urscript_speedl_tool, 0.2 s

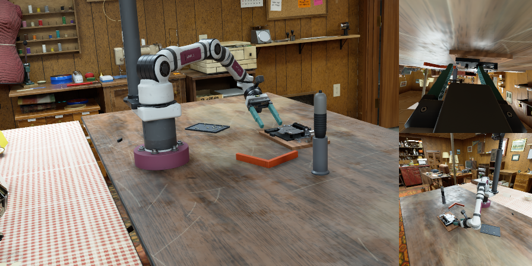R 226 409 1676, 27 52 -81, 95 -1 31, 61. Camera 450, -2 25 97, 100 7 0

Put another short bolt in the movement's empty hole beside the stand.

speedl(in_tool([0.003, -0.077, -0.131, 0.16, 0.48, 0.38]), a=5)
rq_move(186)
